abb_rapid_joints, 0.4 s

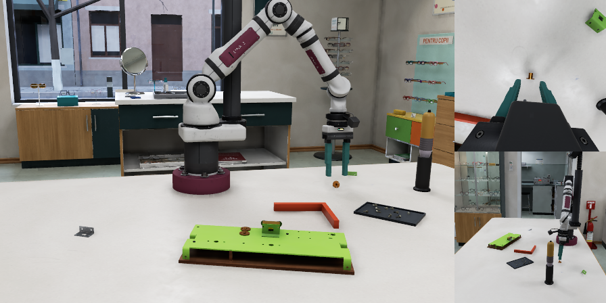R joints -80 39 106 -18 40 -104, 89 389 48, 8 0 -100, 0 100 0, 41. Camera 1318 -231 385, -95 22 -20, 23 97 1
MoveAbsJ [-80.0,39.1,106.3,-18.2,39.5,-103.6], vmax, fine, tool0;
g_MoveTo 40.6;

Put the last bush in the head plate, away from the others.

MoveAbsJ [-80.1,39.3,107.2,-18.2,37.8,-102.5], vmax, fine, tool0;
g_MoveTo 32.6;
